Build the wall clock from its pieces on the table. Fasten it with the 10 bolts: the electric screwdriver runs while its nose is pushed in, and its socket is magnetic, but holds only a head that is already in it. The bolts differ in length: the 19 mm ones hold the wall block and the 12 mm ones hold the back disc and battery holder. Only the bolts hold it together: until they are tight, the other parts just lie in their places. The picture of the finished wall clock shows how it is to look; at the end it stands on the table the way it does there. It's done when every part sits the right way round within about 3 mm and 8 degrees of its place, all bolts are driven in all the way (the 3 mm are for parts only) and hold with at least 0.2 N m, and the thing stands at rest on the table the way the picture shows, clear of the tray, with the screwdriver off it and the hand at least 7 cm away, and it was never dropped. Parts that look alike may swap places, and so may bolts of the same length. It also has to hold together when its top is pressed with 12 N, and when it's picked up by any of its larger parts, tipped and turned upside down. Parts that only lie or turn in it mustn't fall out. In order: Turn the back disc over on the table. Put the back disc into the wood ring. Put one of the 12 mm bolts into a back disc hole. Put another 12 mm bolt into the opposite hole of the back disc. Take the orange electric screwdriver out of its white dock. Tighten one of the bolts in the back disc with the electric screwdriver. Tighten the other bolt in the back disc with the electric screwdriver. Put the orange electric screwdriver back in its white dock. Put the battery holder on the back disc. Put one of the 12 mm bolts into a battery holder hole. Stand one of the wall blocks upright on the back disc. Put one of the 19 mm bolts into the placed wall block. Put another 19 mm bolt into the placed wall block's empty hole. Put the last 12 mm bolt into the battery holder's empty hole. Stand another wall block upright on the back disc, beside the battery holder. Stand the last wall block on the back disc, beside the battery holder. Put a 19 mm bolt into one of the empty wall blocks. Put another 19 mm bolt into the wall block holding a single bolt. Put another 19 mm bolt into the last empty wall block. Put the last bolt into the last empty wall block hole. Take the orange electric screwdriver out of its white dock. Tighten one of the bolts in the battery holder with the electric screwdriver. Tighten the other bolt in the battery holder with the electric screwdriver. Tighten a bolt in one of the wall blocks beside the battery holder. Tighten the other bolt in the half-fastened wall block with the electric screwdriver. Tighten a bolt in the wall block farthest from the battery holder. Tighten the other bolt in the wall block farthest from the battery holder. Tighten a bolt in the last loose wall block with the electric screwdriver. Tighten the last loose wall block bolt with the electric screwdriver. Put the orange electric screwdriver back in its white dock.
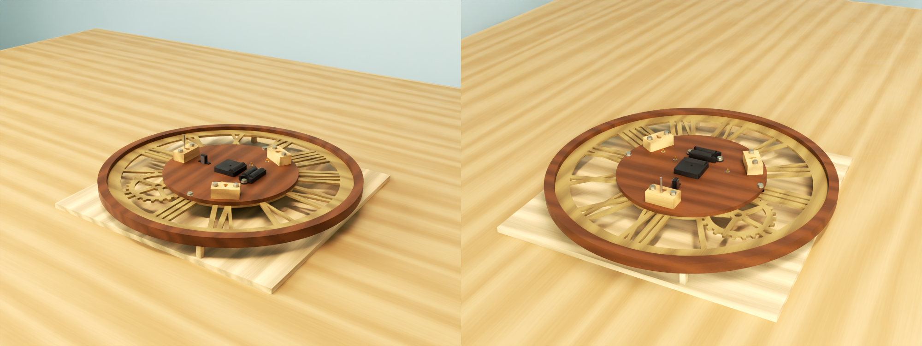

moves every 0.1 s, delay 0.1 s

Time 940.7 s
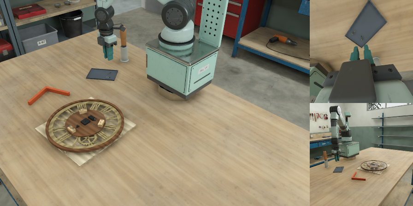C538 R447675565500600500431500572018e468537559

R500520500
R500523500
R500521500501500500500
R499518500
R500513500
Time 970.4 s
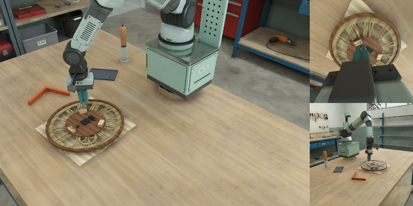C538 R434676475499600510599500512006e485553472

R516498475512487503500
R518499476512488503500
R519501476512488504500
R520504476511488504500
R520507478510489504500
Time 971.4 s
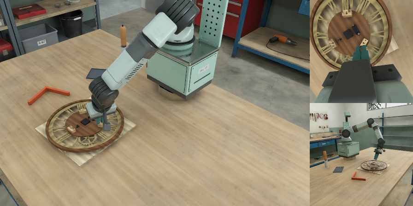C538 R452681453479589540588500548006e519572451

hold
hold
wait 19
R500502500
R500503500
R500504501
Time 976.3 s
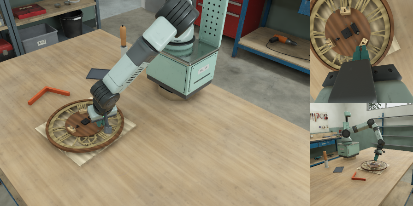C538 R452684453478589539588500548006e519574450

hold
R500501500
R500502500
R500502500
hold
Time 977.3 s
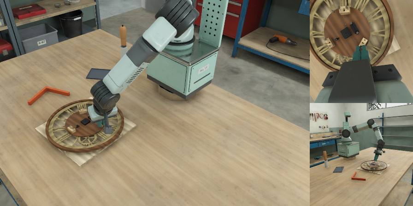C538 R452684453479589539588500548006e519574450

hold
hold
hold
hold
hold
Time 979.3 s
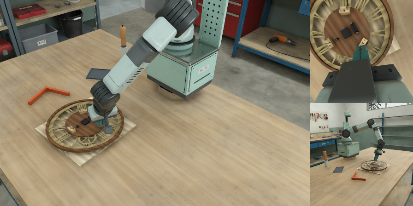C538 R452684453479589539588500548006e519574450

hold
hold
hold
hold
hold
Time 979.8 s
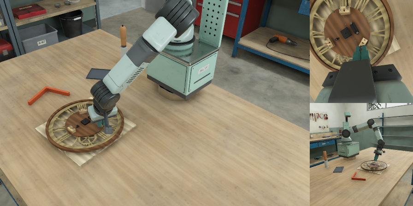C538 R452684453479589539588500548006e519574450

hold
hold
hold
hold
hold
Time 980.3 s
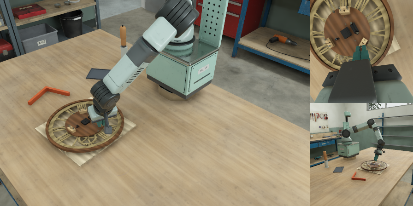C538 R452684453479589539588500548006e519574450

hold
hold
hold
hold
hold
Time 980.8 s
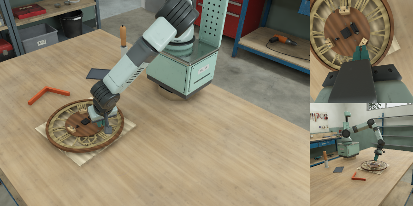C538 R452684453479589539588500548006e519574450

hold
hold
hold
hold
hold
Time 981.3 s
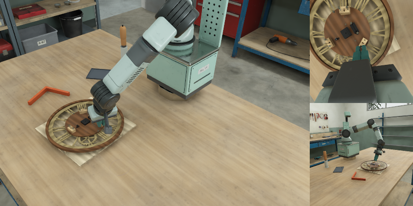C538 R452684453479589539588500548006e519574450

hold
hold
hold
hold
hold
hold
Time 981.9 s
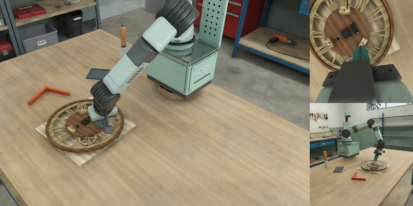C538 R452684453479589539588500548006e519574450

hold
hold
hold
hold
hold
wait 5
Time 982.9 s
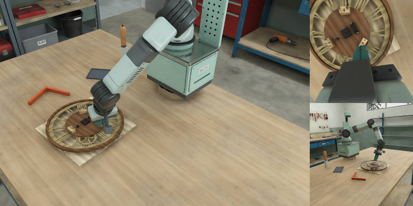C538 R452684453479589539588500548006e519574450

hold
hold
hold
hold
hold
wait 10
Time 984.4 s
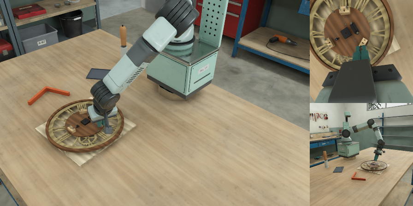C538 R452684453479589539588500548006e519574450

hold
hold
hold
hold
hold
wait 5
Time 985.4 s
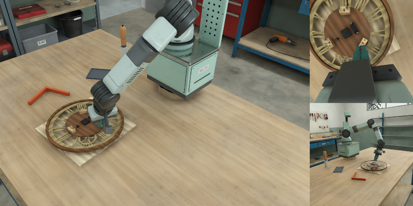C538 R452684453479589539588500548006e519574450

hold
hold
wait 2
R500501500
R500502501
R500504501
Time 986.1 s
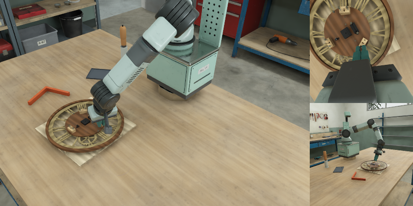C538 R452684453479589539588500548006e519574450

R501505500
R500504500
R500503500500500500515
R500501500500500500504
R500500500
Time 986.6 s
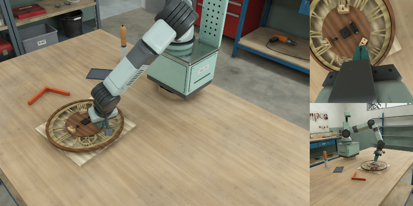C538 R452686454479589539587500548007e519575449

hold
hold
hold
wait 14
R500499500
R499495500
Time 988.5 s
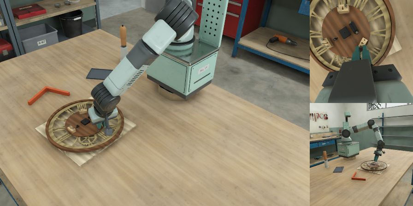C538 R452686454479589539588500548010e519575449

R499491501500499500500
R498489503500495500500
R496488506499491500500
R494489509499487499500
R493492511499484498508
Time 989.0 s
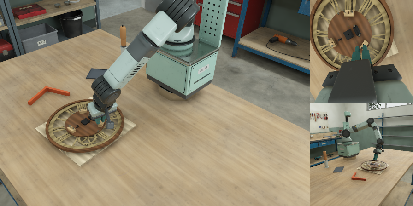C538 R451681455475590536582500557010e519570451

R492495512498483498500
R492497512498483499500
R492498512499482499500
R491498513499481498500
R492498513498482498500
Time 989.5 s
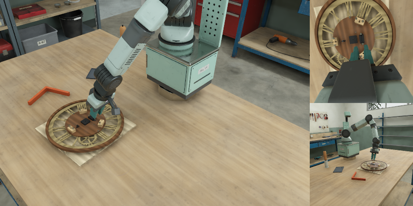C538 R446679462467591525559499580018e514560456

R493499513498482498500
R494499513499482498500
R495499513499482498500
R495500513499482498500
R495500513499482498500
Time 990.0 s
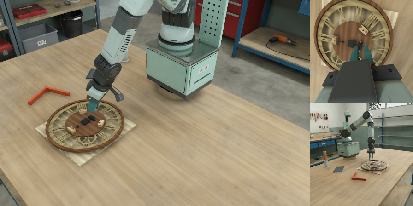C538 R442678469465593511529500596018e501551465

R495499513500482498500
R496500513500483498500
R496500514500483497500
R497500514500482497500
R497500515499481498500
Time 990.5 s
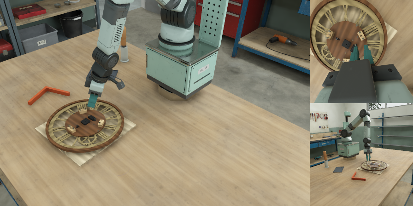C538 R440678476467594499495499600018e488546476

R497500515499482498500
R497500515500482498500
R497500514501482498500
R498501515501482498500
R498501514501483498500
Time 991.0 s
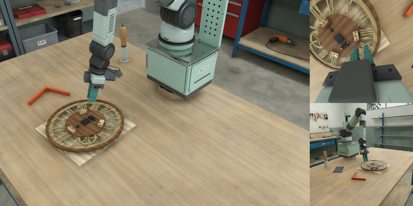C538 R438678484473596489461500592018e476543490

R498501515501482498500
R498501516501482498500
R499501516501482498500
R499501516501482498500
R500501517502482498500
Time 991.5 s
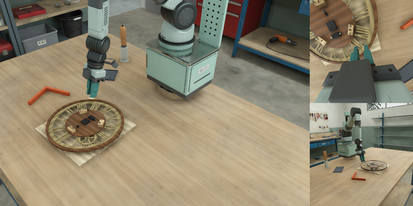C538 R437679493481597483432500573018e467542504

R501501517502483498500
R501501516501483499500
R501502517501482499500
R502502517502482498500
R501501517502483499500
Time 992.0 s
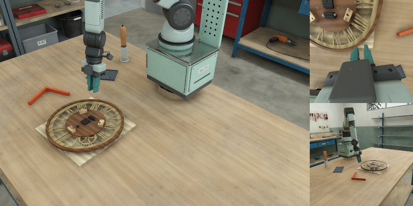C538 R438680502490598481411500546018e460543523

R500501518502482500500e492512562
R500501518502482500500
R501501517502483499500
R502501517502482499500
R503502518502482500500
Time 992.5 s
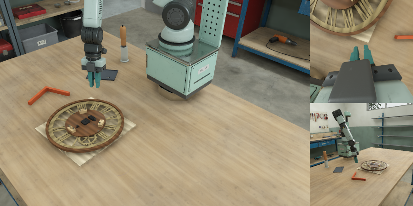C538 R438680511497599483401500514018e456549553

R503503518502482500500
R503502518502482500500
R502502518502482500500
R502502519502482500500
R503502519502482500500
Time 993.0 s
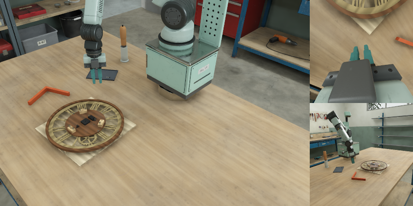C538 R439681521502599487402500479018e457553567

R503502519502482501500e505505517
R503502519502482501500
R504503520502482501500
R503503519502482501500
R504503520503482501500
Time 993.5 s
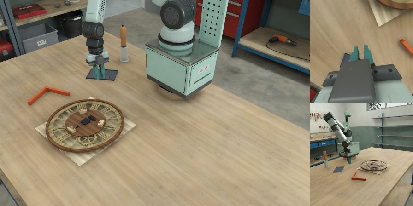C538 R441683532505600492415499448018e460556575

R504503520502482501500
R504503520502482501500e507502513
R504504519502482502500
R504504520502483502500
R504503520501483502500
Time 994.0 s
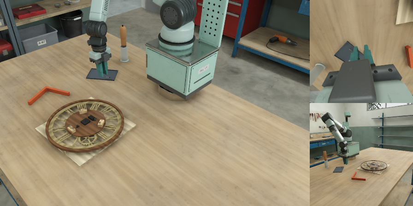C538 R443685543504600497438500422018e463557581

R505504520501482502500
R506506519501482502500
R505507518501484501500e506504510
R504507515501486501500
R503506512501489501500
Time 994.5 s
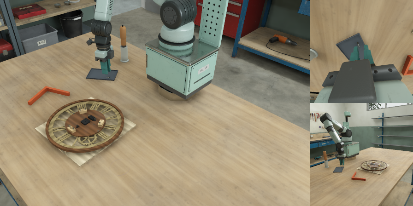C538 R445688553501600499466500406018e466557586

R502504507500494501500
R501502503500498501500
R500501501500499500500
hold
R500500500
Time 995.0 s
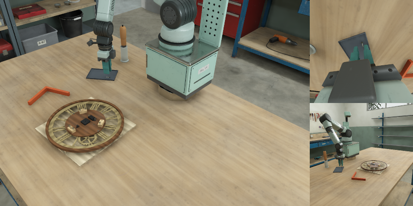C538 R446689556500600499474500403018e467558588

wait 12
R500501500500500500492
R500502500
R499504499
R499507498
R500509498
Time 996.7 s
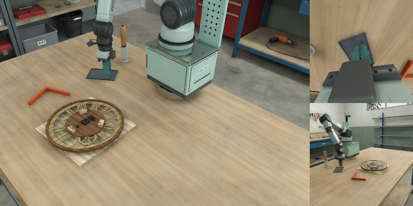C538 R446690556500600500474500403010e466559588

R499509499500499500500
R499508499
R500508498
R500507499
R500506500
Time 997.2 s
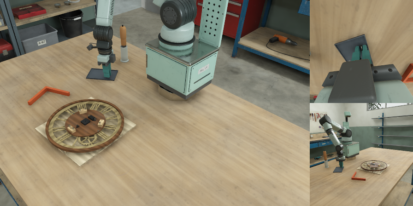C538 R445695555500600499475500403010e463564588

R500505500
R500503500e500505504
R500501501
R500501501
hold
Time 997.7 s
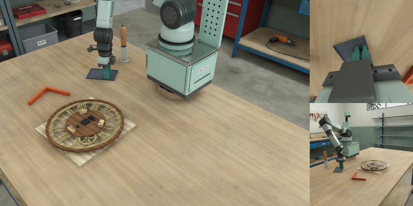C538 R445697555500600499475500403010e463566589

hold
hold
hold
R500501500500500500497
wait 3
R500501500500500500497
hold
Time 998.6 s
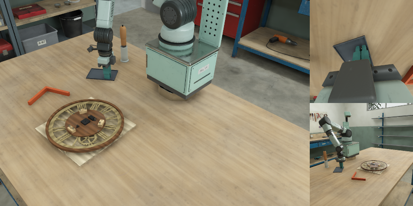C538 R445697555500600500475500403006e463566590

R500500500
R500499500
R500497500500501500500
R500493500500503500500
R500491501500506500500
R501492501500511500500
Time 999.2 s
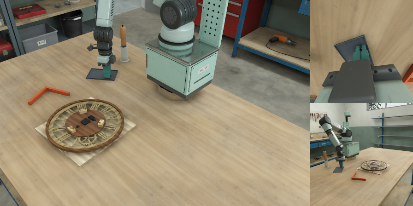C538 R445695555500600500472500404006e463565589

R501495501500516500500
R501497501500517500500
R501498501500517500500e503501505
R501499501500518500500
R501499500500518500500
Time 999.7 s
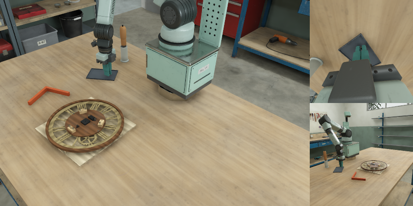C538 R446693556500600500445500416006e466563590

R501499500500517500500
R501500501500517500500
R501501501500517500500e503504506
R501501501500517500500
R501501501500518500500
